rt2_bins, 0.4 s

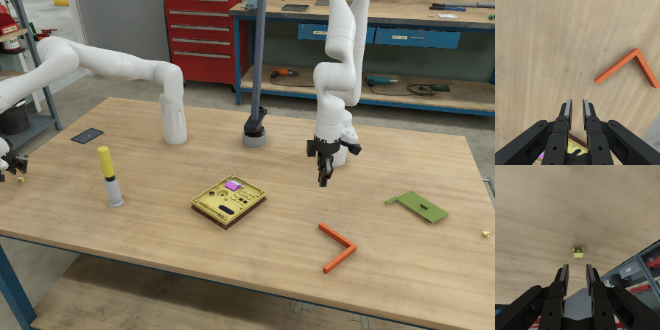R 482 -749 53, -46 -21 -87, 38 -92 2, 27. L 403 312 152, 1 1 -100, 97 26 1, 16. Camera 1350 345 812, -80 -22 -55, -26 96 -1

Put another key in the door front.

0 129 127 125 128 128 128 176 128 128 128 128 128 128 207
